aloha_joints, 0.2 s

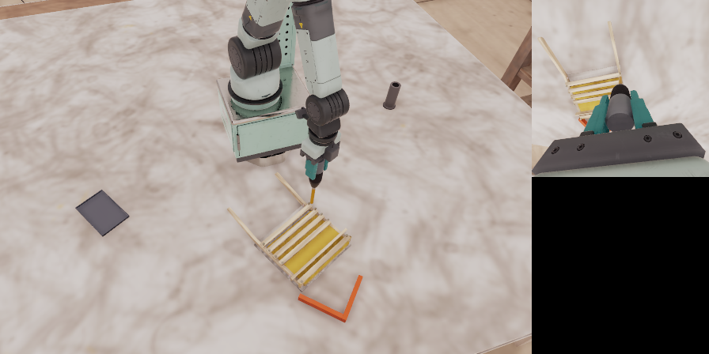R joints -11 19 3 137 -2 25 -10, 310 47 211, -1 0 -100, -43 90 1, 36. Camera 901 -280 1010, -59 19 -78, 30 95 0
[-0.198, 0.330, 0.050, 2.387, -0.030, 0.435, -0.172, 0.38]

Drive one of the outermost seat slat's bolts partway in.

[-0.197, 0.328, 0.050, 2.395, -0.030, 0.428, -0.173, 0.00]
